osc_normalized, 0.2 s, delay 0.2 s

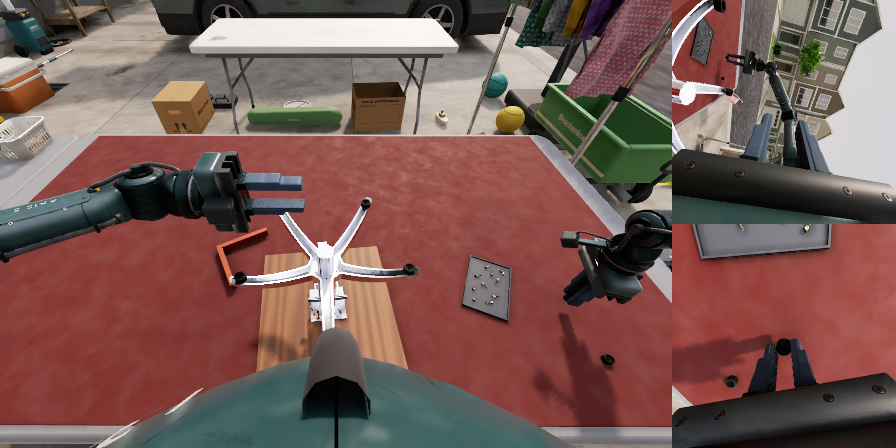R 417 -501 47, 0 6 -100, 97 -26 -2, 18. L 418 58 326, -1 -100 0, 1 0 100, 30. Base. Head 0 47. Camera 109 0 598, 68 0 -73, 0 -100 0

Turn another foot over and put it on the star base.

[0.008, 0.244, 0.131, 0.196, -0.005, 0.038, 0.75, 0.000, 0.000, 0.000, 0.000, 0.000, 0.000, 0.46, 0.000, 0.000, 0.000, 0.000, 0.000]
